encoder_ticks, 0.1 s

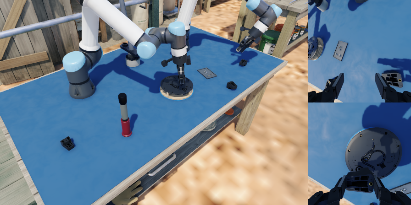R joints 30 14 112 133 86 -17, 464 -14 125, 8 14 -99, -73 68 3, 56. L joints -33 14 104 89 79 -34, 512 492 139, -30 -43 -85, -9 90 -42, 70. Camera 1109 -780 788, -57 50 -65, 66 75 0
2386,2206,3317,3562,3022,1858,56,1677,2205,3232,3057,2942,1658,70

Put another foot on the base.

2387,2246,3281,3485,3068,1798,46,1677,2144,3349,3335,3030,1732,75
